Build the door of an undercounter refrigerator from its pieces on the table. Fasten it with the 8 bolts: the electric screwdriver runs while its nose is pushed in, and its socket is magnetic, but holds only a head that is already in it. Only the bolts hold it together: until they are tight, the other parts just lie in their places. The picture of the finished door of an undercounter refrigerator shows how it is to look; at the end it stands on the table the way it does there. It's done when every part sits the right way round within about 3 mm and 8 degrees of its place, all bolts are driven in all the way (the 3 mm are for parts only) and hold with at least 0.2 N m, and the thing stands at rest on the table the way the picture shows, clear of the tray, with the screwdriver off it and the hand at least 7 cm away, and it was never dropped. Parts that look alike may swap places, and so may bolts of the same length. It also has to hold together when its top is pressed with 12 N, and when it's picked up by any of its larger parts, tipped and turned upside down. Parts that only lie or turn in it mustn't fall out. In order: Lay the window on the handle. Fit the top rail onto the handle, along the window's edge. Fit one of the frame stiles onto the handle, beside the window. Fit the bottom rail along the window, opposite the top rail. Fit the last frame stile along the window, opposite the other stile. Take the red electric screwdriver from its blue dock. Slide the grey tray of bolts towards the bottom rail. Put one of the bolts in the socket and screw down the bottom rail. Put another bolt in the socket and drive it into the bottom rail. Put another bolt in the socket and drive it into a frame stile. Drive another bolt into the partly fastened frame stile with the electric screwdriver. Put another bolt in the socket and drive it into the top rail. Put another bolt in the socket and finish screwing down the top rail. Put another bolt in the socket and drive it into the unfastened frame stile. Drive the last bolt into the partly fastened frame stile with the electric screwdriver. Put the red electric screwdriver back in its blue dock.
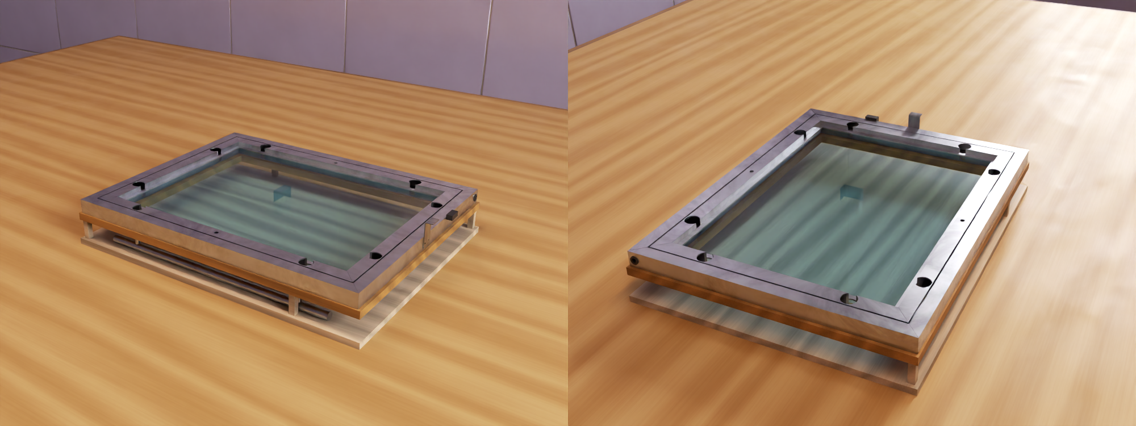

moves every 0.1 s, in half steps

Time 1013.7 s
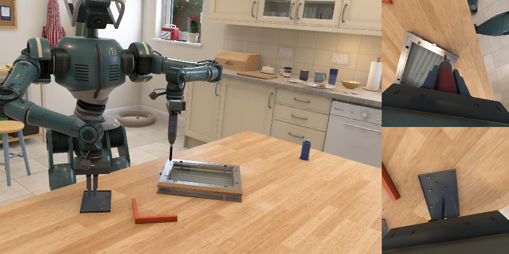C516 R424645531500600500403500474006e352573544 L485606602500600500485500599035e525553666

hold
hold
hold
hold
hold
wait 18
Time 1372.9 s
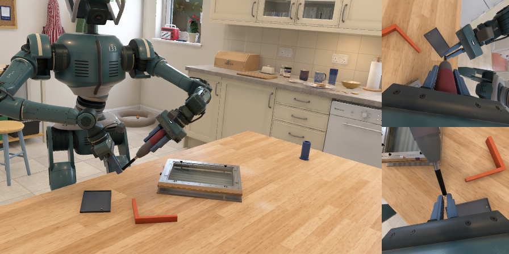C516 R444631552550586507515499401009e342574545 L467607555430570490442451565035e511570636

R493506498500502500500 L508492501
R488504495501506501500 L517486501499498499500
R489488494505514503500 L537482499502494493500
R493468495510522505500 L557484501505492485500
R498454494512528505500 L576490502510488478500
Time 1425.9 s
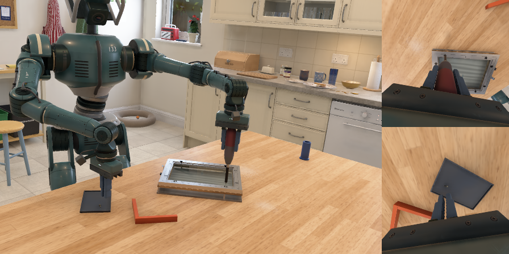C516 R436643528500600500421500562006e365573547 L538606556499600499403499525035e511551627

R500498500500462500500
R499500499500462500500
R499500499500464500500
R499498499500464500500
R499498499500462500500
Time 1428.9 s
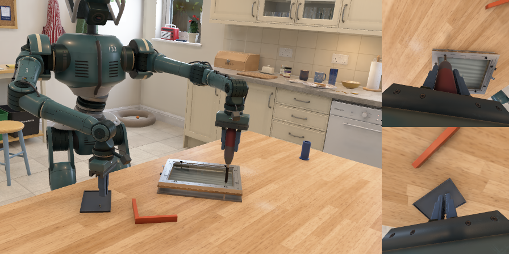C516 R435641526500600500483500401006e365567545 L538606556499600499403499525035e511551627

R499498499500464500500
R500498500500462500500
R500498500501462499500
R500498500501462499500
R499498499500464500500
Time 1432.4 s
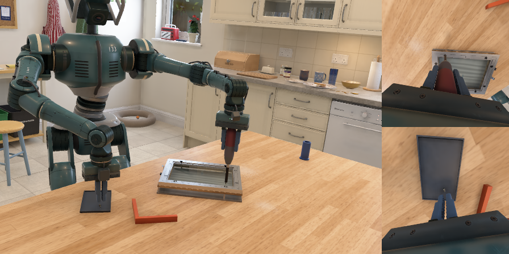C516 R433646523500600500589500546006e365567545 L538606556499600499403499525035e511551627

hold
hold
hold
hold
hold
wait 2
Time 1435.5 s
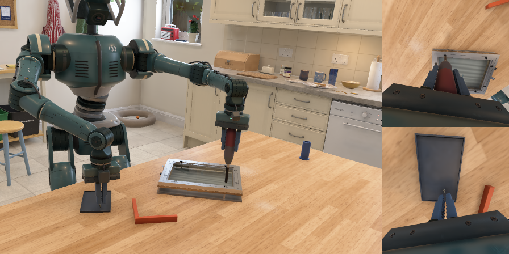C516 R433647523500600500589500545006e366567545 L538606556499600499403499525035e511551627

R500506500
R499508499
R499510499
R499512499
R500510500499500499500
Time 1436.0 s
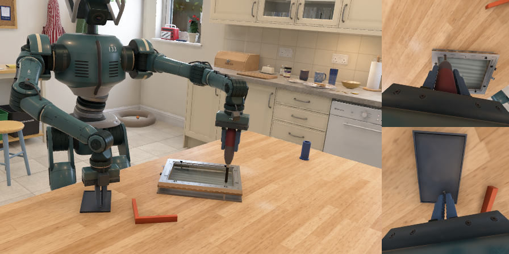C516 R433649523500600500589500545006e366568546 L538606556499600499403499525035e511551627

R500510500
R499510501
R499510501
R500506503
R499504501
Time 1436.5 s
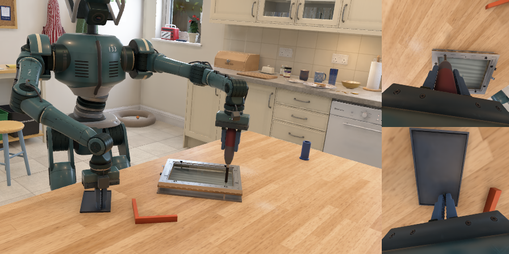C516 R433652524501600500589500545006e366570546 L538606556499600499403499525035e511551627

R500504500
R500504500
R500500500
hold
hold
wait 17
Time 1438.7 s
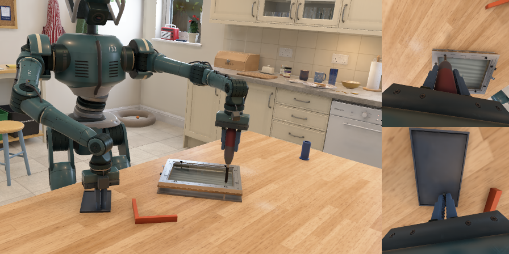C516 R433652524501600500589500545006e366570547 L538606556499600499403499525035e511551627

hold
hold
hold
hold
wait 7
R500500500500500500494 L500498500
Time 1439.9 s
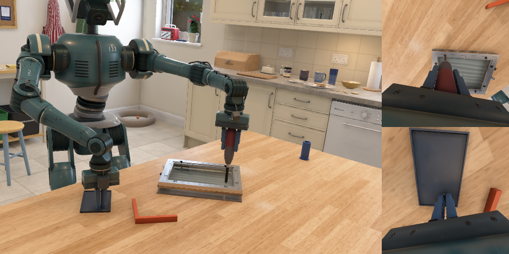C516 R433652524501600500589500545006e366570547 L538606556499600499403499525035e511551627

L500504500
L500510503
R501500501 L500514503
L501512501
R500500500 L501510501
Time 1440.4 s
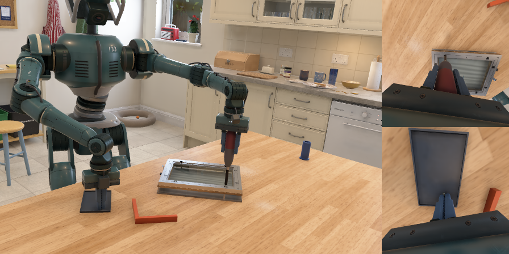C516 R433652524501600500589500545002e367570547 L538609556499600499403500525035e511552627

L501506501
L499504501
L499502501
L500502500
hold
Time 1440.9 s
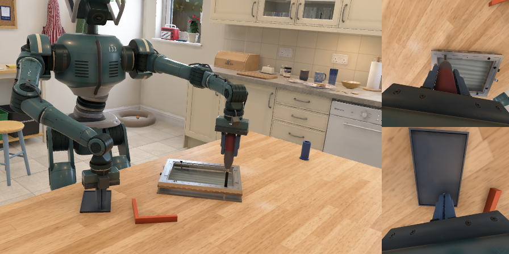C516 R433652524501600500589500545002e367570547 L538611557499600499403500525035e511553628

L499500499
L499502499
hold
L500502500
hold
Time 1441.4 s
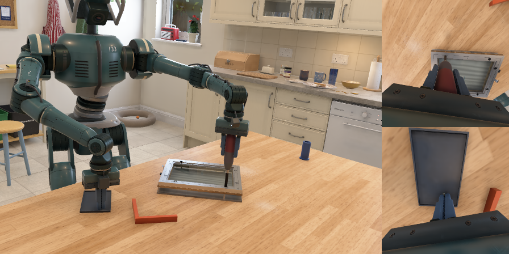C516 R433652524500600500589500545002e366570547 L538612556499600499403500525035e511554627

L500500500
L500500500
hold
hold
L499498501
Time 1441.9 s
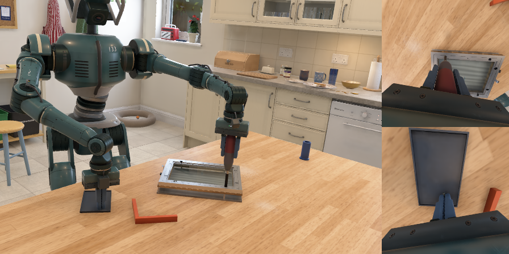C516 R433652524500600500589500545002e366570547 L538612556499600499403499525035e510554627

hold
L500498500
hold
hold
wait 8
R500496500
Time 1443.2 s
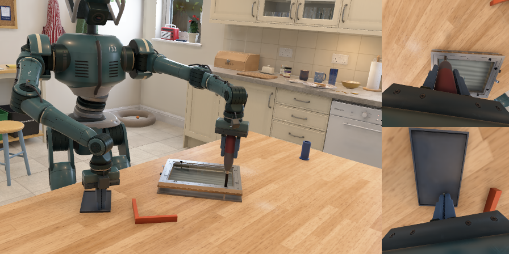C516 R433652524500600500589500545002e366570547 L538612556499600499403499525035e510554627

R500488500 L500500500
R500474503500504500500 L499502501
R502464509503510497500 L497504500
R503462513506518498500 L499506501
R506474516509526495500 L499510501
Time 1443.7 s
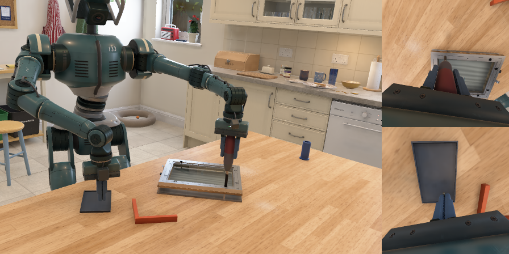C516 R434644525502600502593497537002e364567545 L538613557500600499403500525035e510554627

R506488519510532496500 L500512500
R506494522512534495500 L500510500
R507492523512534495500 L500510500
R507492520510534494500
R509492519510534494500
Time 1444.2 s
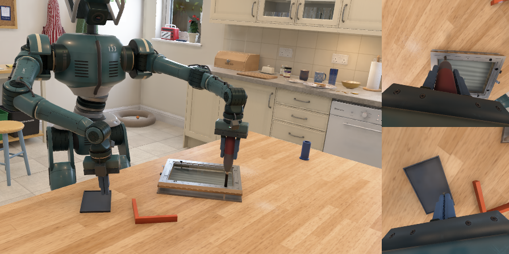C516 R435642531509599510599490506002e361567544 L538613556500600499403500525035e510555627

R507492517510534496500 L499510501
R506492519510534496500 L500510503
R506492519512534495500
R506492519510534494500 L501510501
R507490520510534494500 L500512500
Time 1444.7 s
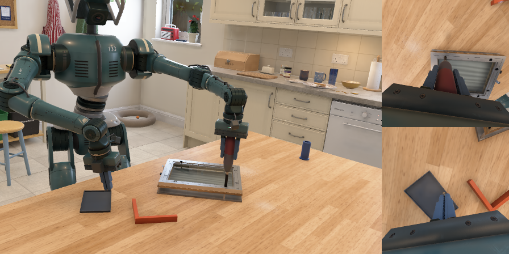C516 R437640536518597515595486474002e357568544 L538614557499600499403500525035e510555627

R509490519512534495500
R509492519512534495500
R507492517510534496500
R507492517509534495500 L499512501
R507492517510534494500
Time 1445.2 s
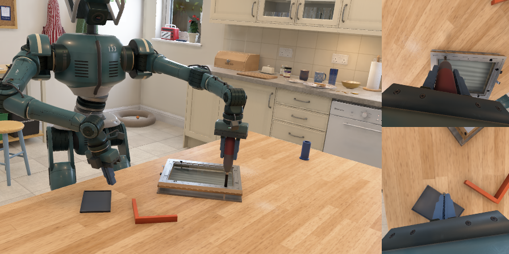C516 R439637541528595517582486444002e352569544 L538614556500600499403500525035e510555627

R507492517512534495500 L501512501
R507492517512534495500
R507492517510534496500
R506492516509534495500 L500512500
R507492517510534494500
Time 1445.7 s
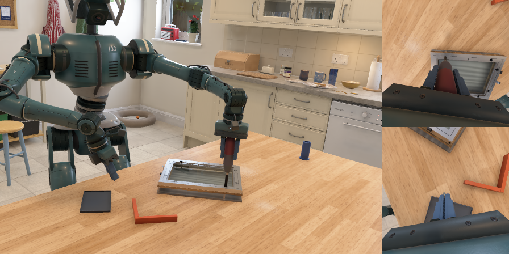C516 R441635546537592515559489420002e347571544 L538614556500600499403500525035e510555627

R507492517512534495500
R508492515510534496500
R509492516509534495500
R507492517510534494500
R506492516512532495500
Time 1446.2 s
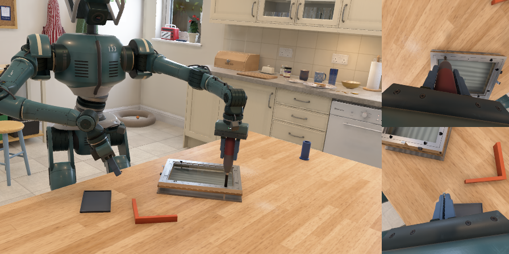C516 R443632550546588511532495405002e343572545 L538614556500600499403500525035e510555627

R506492513510530496500
R508494512507524496500 L500512500
R505496509506516498500
R502500506504510499500
R501500501
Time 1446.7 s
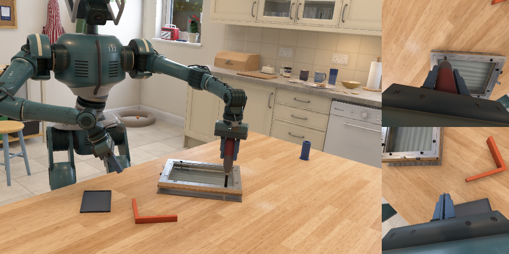C516 R444631553550587508515500401002e342574545 L538614556500600499403500525035e510555627

L500512500
hold
hold
hold
hold
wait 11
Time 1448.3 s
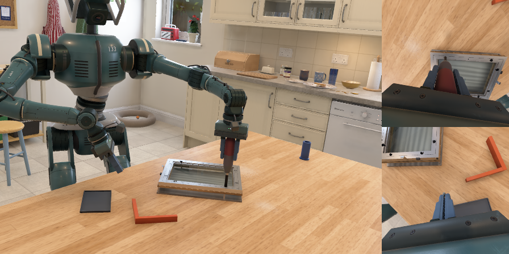C516 R444631553550587508515500401002e342574545 L538614556500600499403500525035e510555627

L500504500
L501494501
L500474500
L496454498
L477436499498504507500
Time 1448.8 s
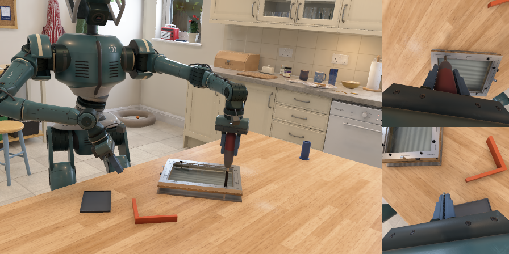C516 R444631553549587508515500401002e342574545 L537608556499600499403499525035e511553627

L456442499496506514500
L436462500493510522500
L421478501490512528500e517504528
L411490502490514531500
L409494500489514533500
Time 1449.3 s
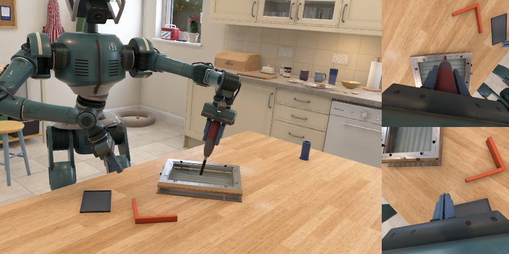C516 R444631553549587508515500401002e342573546 L518601556476597493409480536035e514553633

L408498502491514532500
L408494502491514532500
L408492502488514532500e505524514
L411494499488514532500
L411494499489514533500
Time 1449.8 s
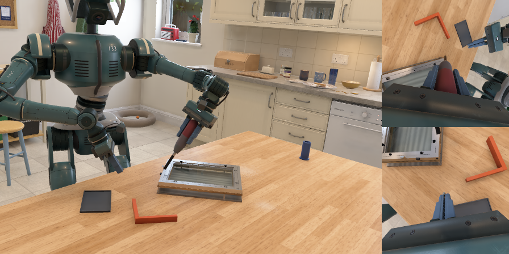C516 R444631553549587508515500401002e342574546 L494600557449585489423460550035e515560637

L409492497491514532500
L415494498491514529500
L422498497490512525500e494524500
Re500496497 L436508498493508519500
L452518497496504511500
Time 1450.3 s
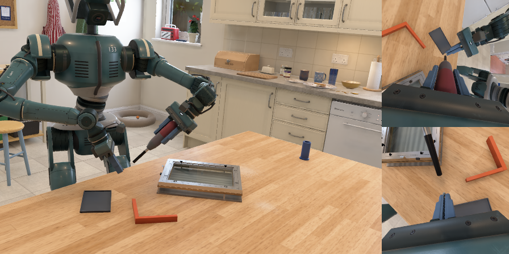C516 R444631553550586508515500401002e342574545 L474600556430571490439448560035e513567637

L466520495
L478518496
L489510496
hold
L500498500
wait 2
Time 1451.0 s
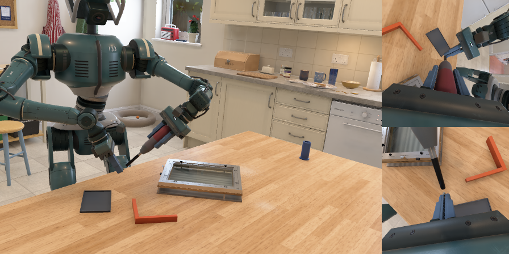C516 R444631553549587508515500401002e342573545 L470603555430570490439448560035e512570636

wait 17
L500500500
L496506501
L493510501
L493510501
R500498500 L494506500
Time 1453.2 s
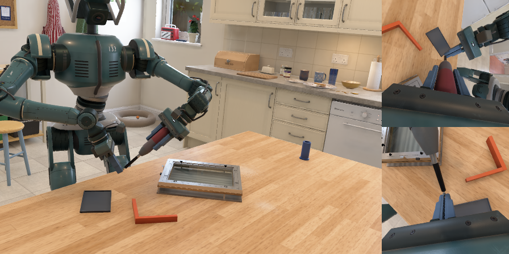C516 R444631553549587508515500401002e342573545 L469606555430570490439448560035e512570636

L494504500
L496502498
L497500500
L499500501
L499500501
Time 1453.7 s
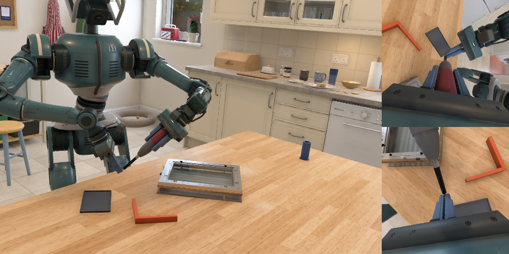C516 R444631553549587508515500401002e342573545 L468606555430570490439448560035e511571636

hold
hold
L497500500
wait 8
L500500500501498501500
L500500500504496502500
L497500500508492503500
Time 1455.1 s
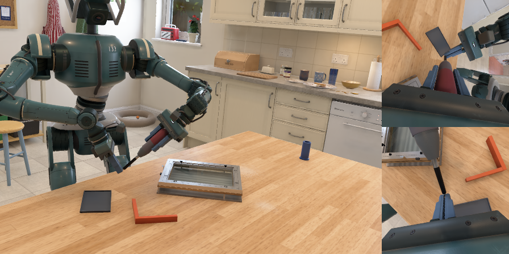C516 R444631553549587508515500401002e342573545 L468607555430570490438447558035e511571636

L497500500514486504500
L497500500520480504500
L497500500524476503500
L497500500525474504500
L499498499525472504500
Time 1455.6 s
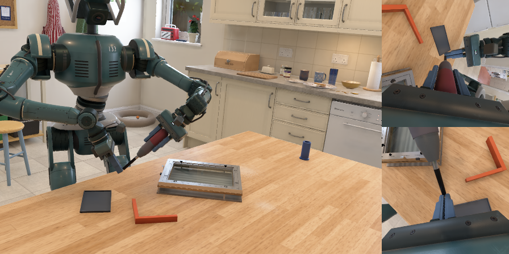C516 R444631553549587508515500401002e342573545 L467607555430570490431436533035e511571636

L500498500525472504500
L500498500525472504500
L500498500525472504500
L499498499525472504500
L500498497525474504500
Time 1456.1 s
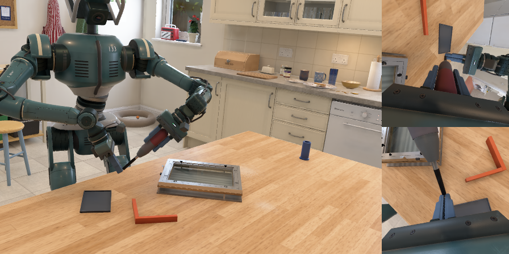C516 R444631552549587508515500401002e342573545 L468607555430571489429430499035e512570636

L501498499525474504500
L500498500525472504500
L500498500525472504500e504490502
L500498500525472504500
L500498500525472504500
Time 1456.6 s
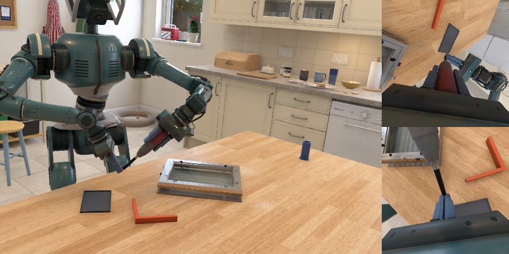C516 R444631552549587508515500401002e342573545 L468607555430571489436432465035e512568636

L500498500525474504500
L500498500522476504500
L500498500517480504500
L500498497510486502500
L500498497507492502500
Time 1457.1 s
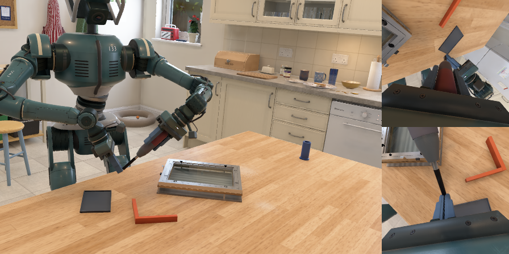C516 R444631552549587508515500401002e342573545 L468607555430571489445438444035e513567636

hold
hold
hold
hold
hold
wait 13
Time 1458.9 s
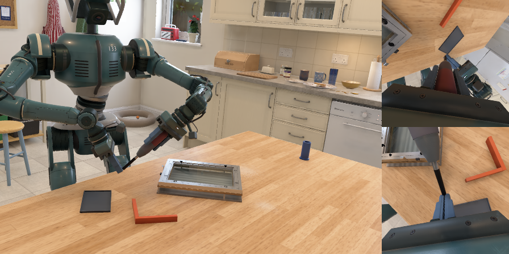C516 R444631552549587508515500401002e342573545 L468607555430571490446438443035e512567636

hold
hold
hold
hold
hold
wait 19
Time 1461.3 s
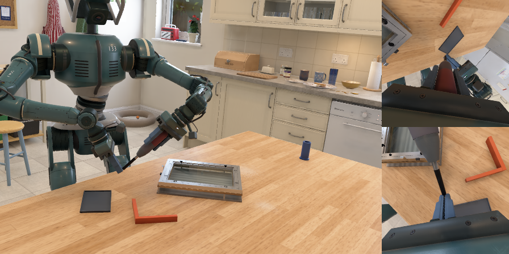C516 R444631553549587508515500401002e342573545 L468607555430571490446438443035e512567636

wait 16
R499502501500500500514
R499502501500500500508
hold
hold
hold
hold
hold
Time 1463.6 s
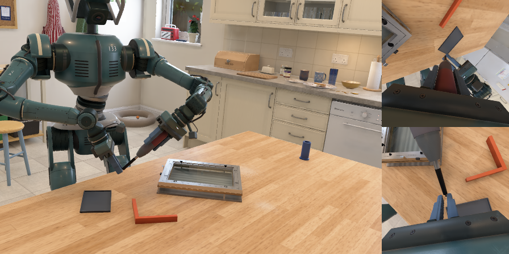C516 R444631553549587508515500401010e342573545 L468607555430571489446438443035e512567636

hold
hold
hold
hold
hold
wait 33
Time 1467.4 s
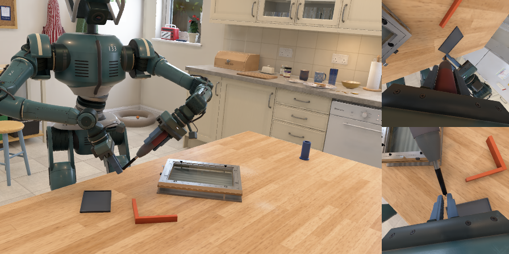C516 R444631553549587508515500401010e342573545 L468607555430571489446438443035e512567636

R497504500 L504494502
R490508498 L511486501
R476510500498500504500 L521482503499502493500
R460504503498500510500 L529484506500504484500
R451488508496500520500 L532488509500508476500
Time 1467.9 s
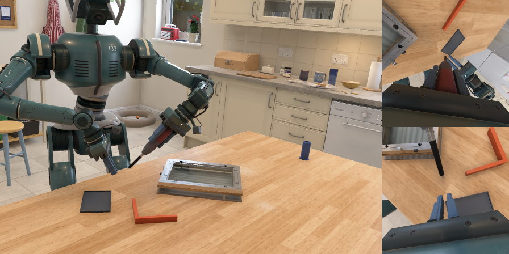C516 R437633553545589507515500401010e339573545 L473604556436576490440442444035e513565636

R447468512494500527500 L534490508500510470500
R448452517495500531500 L531492508501512467500
R449446518497500532500 L529492506501512467500
R449444518495500534500 L531494508502510466500e503466492
R448444520495500534500 L532494509501510467500
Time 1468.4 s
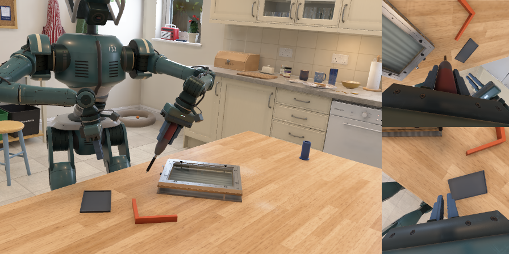C516 R424620557519598502515499401010e339563542 L481603558461592496420464451035e514557634

R452448518495500531500 L532492509499512466500
R461452516496500525500 L534490508499512466500
R471464512497500521500 L534492508502510466500
R481478509499500514500 L534492508501510467500
R491490505499500508500 L528498507500510470500
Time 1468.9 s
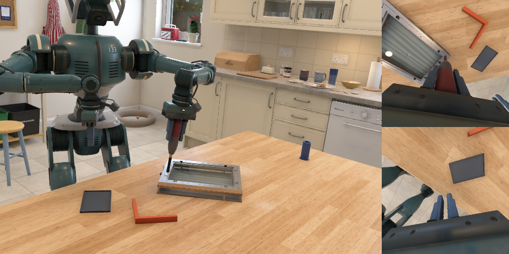C516 R416611561501600500515500401010e343556540 L490601560490600498409491460035e515551633

L524510506500508476500
L515520502501506486500
L506522500
L500516500
hold
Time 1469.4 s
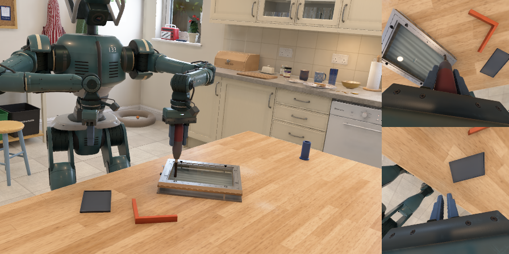C516 R416610561500600500515500401010e344556540 L492606560499600499407499463035e514551633

hold
hold
hold
hold
hold
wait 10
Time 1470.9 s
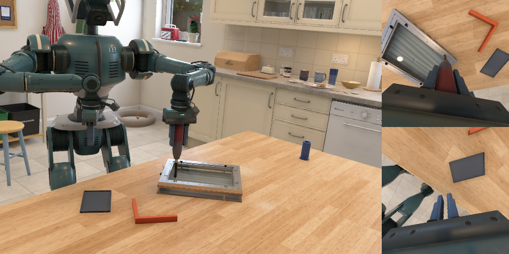C516 R416610561500600500515500401010e344556540 L492606560499600499407499463035e514551633

hold
hold
hold
hold
hold
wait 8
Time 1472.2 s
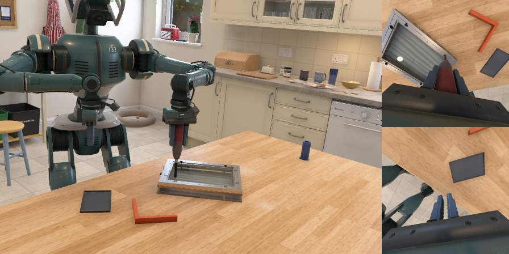C516 R416610561500600500515500401010e344556540 L492606560499600499407499463035e514551633

L499504501
L500510503
L503514503
L503510503
L501508501
